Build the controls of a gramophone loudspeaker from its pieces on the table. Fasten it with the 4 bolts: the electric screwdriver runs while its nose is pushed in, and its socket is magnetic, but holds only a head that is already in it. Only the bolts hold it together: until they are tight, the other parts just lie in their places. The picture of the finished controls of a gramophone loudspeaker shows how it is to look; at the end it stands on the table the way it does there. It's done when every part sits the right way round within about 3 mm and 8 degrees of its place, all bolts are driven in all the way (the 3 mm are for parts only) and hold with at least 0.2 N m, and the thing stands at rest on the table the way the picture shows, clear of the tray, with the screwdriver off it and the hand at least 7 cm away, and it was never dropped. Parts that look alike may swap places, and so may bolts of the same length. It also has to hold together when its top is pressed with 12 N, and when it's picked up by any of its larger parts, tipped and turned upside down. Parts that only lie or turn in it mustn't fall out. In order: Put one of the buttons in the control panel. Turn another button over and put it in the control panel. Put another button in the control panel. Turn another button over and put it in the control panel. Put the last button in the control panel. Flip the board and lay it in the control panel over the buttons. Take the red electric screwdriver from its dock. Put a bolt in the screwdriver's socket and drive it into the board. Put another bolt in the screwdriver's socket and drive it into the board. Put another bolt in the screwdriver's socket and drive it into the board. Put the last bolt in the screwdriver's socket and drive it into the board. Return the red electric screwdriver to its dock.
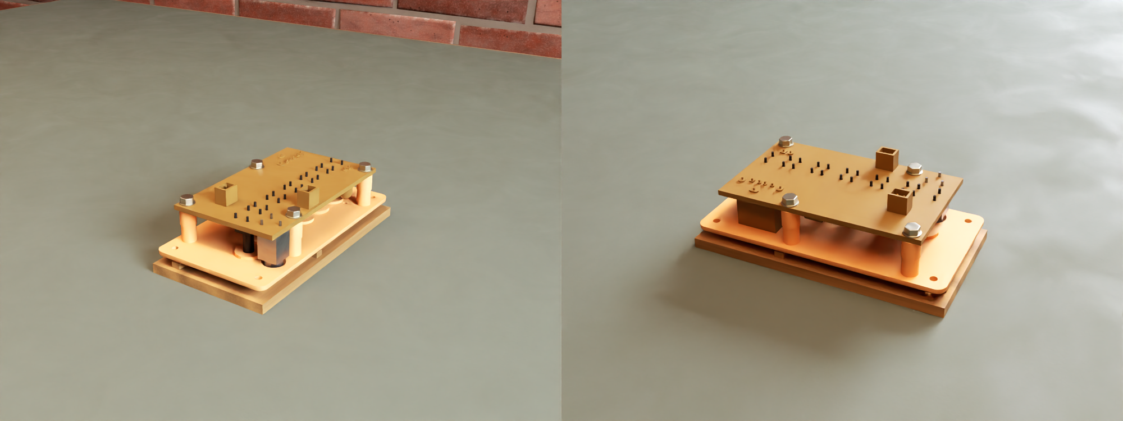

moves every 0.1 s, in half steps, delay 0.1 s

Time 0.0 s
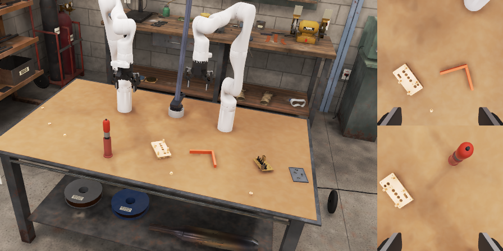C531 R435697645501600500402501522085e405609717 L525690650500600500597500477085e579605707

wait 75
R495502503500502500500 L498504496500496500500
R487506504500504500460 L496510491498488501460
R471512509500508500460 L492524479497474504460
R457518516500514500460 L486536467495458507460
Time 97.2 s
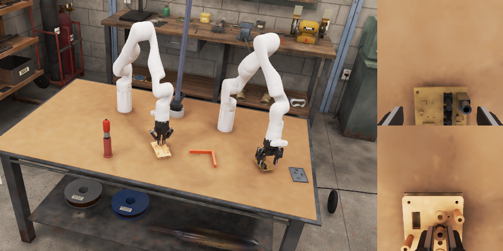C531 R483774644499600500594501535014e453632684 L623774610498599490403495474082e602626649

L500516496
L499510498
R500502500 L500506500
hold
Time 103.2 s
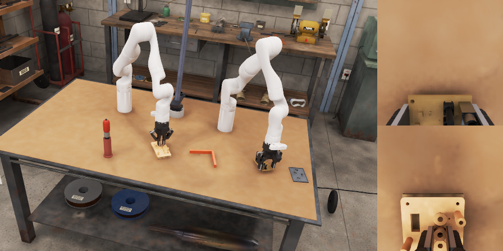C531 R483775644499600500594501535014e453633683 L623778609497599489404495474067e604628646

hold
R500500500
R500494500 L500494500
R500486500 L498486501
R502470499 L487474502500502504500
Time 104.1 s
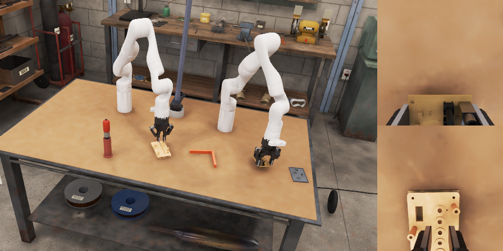C531 R483766644502600500594498534021e448628687 L617771610491599491403489476067e602625651

R469448537495514462540 L418454509506512531500
R470460534496512464540 L430464507503508525500
R476472529497510470526 L447476505503506521500
R476478525498510472500 L454482506504506518500
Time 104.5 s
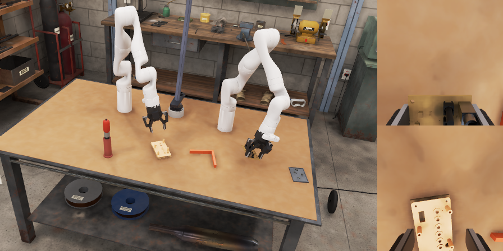C531 R478756651524597495594478527060e427617696 L602762612473596495405473482067e602621656

R478478524498508472500 L456482506503506516500
R479476521500508471500 L458482505502504514500
R480476518500508473500 L461482506502504514500
R481476516500508473500 L461484506501504515500
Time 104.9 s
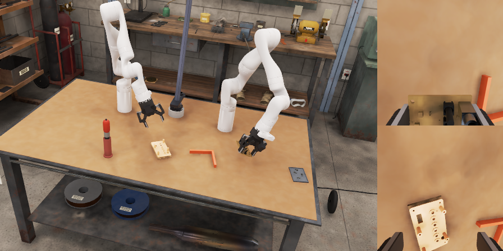C531 R473750656542590490590461521082e408615700 L592758613462593498408463485067e603621657

R484474517500508471500 L459484507501504515500
R481472516500508471500e388524512 L460484508502506514500
R485468510500508469500 L452482507502506517500
R489462501501508462500 L444478507502506519500
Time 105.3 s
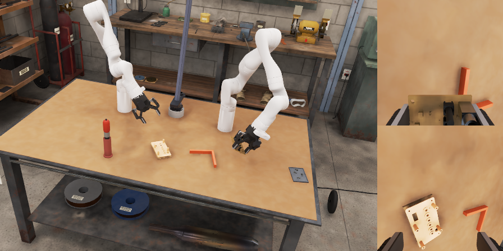C531 R469744660557581486582445516083e387618703 L584755614453588501412454488067e604621657

R490456494503510456500 L436476511503506521500
R496454482503510452500 L429474510503508525500
R503454465503510445500 L421474511502508528500
R510458451504510443500e353670462 L412472511501508530500
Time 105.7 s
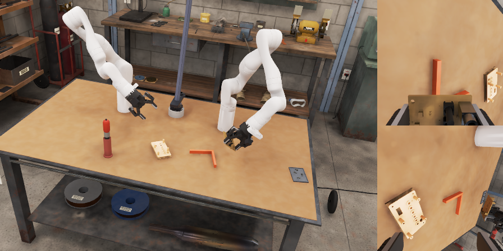C531 R467735659576562483564424510082e358632705 L570750616441580505420441491067e606622656

R520464439506508439500e387680445 L406470512502508532500
R531472432506508439500e422690431 L404470513502508532500
R538486431505506446500 L401470516501508535500
R545494441506504453500 L400468517499508536500
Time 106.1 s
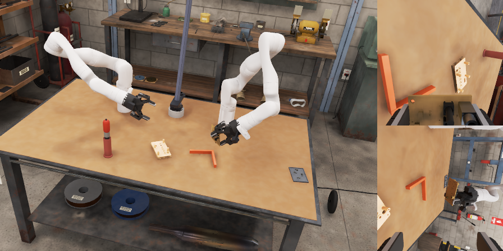C531 R470727646594527479529404504083e335667694 L551744619425565511434425495067e608625652

R542500453505504464500 L400468513499508536500
R539500466504502476500 L401468510502508537500
R529500477502502486500 L401470512502506537500
R519500489 L401472512500506538500
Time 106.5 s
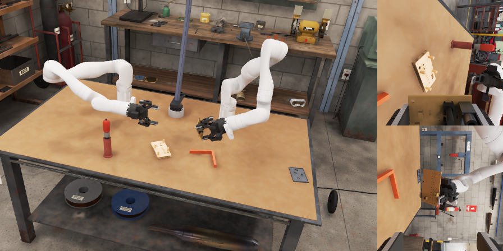C531 R479727636597503478503400500083e333698682 L529737622412545516455411498067e611633644

R509500496 L400474515499506536500
L402476514499504536500e499572434
L404478513500504533500
L410482512501504530500
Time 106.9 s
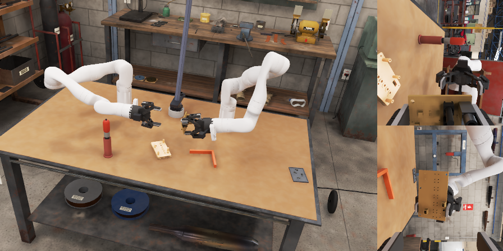C531 R482727635597500477501400500083e334704680 L508731624404520521479402500067e613645632

L423488510501502524500
L441494506500500518500
L461496506499500512500
L476498505
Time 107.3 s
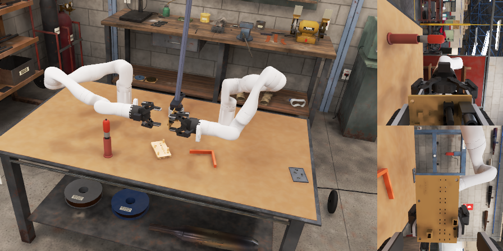C531 R482727635597501477501400500083e333704680 L492728626403503523497400500067e609659620

L488500503
hold
hold
hold
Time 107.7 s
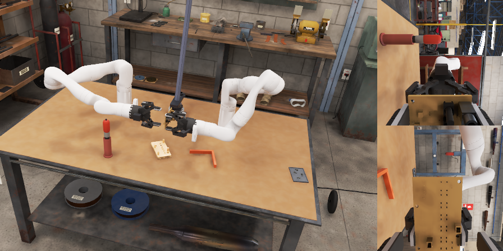C531 R481727635597500477500400500083e333704680 L489728627403501523499400500067e608661619

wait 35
R502500499
R506500499
R515502499
R526504499
R534506497
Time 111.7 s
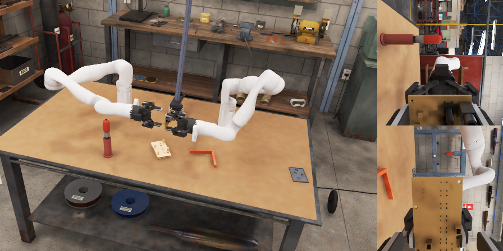C531 R483727634597500477500400500083e334706679 L489728627403501523499400500067e608661619

R533506495
R526504494
R519502498
R510500497
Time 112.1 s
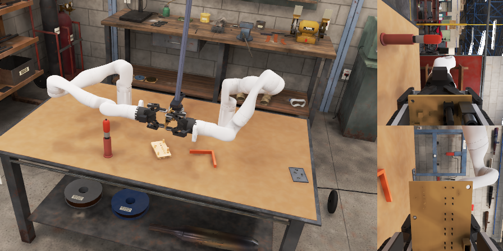C531 R490728634597500477500400500083e338715675 L489728627403501523499400500067e608661619

R504500498
hold
R501500502500500500460
R500500500500500500460
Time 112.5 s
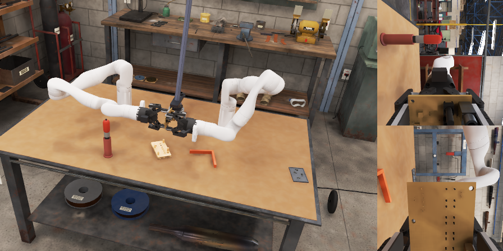C531 R491728633597500477501400500083e339717674 L489728627403501523499400500067e608661619

R500500500500500500460
R500502500500500500460
R500502500500500500490 L498498501
R500500500500500500490
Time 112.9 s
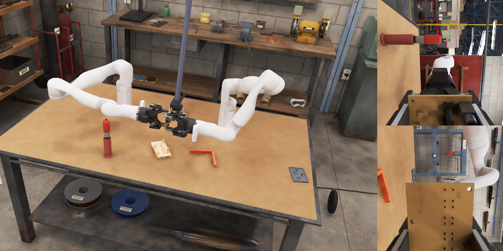C531 R491728633597500477500400500067e339717674 L489728627403501523499400500067e608661619

R500502500500500500490
hold
hold
hold
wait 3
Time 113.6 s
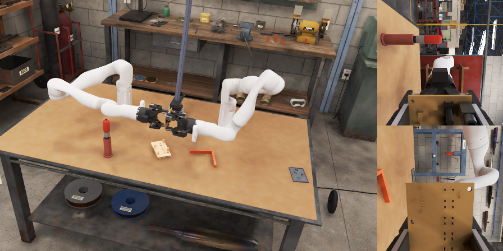C531 R491728633597500477500400500067e338718674 L489728627403501523499400501067e608661619

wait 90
L500498500501500502515
hold
hold
hold
hold
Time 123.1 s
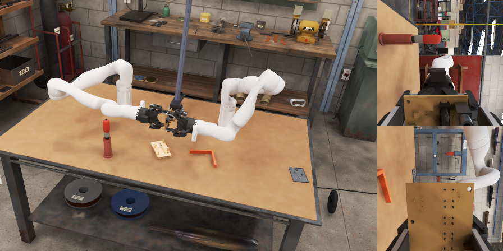C531 R491728633597500477500400500067e339717674 L489728627403500523500400500082e608661619

R496496500 L504502498
R490498503 L509502496
R484502503498500505500 L523502493501500497500
R480506505498500514500 L540500490504500494460
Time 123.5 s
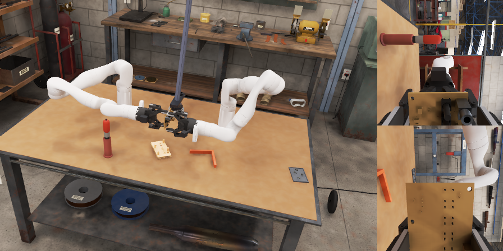C531 R490728634597500477501400500067e338716675 L490728626403500523500400500082e608662619

R479514503499500525500 L560500487507498488460
R482520504497498535500 L575506486514498482460
R489526505496494542500 L585508483516498479460
R495530503494494547500 L583508484518498473468
